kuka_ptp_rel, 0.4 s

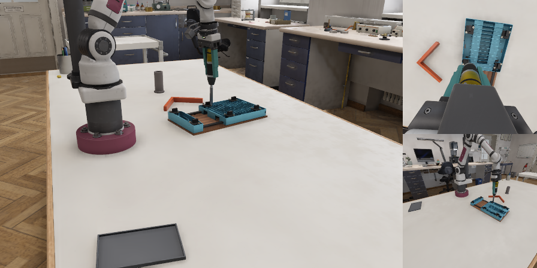R joints -17 24 106 -14 51 -9, 395 122 915, 11 3 -99, 22 -97 -1, 33. Camera -106 -1009 1186, 35 86 -38, 93 -38 0

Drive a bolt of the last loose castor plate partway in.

PTP_REL {A1 -0.03, A2 -0.27, A3 -0.18, A4 -0.15, A5 0.52, A6 -0.12}
GRIP(0.8)
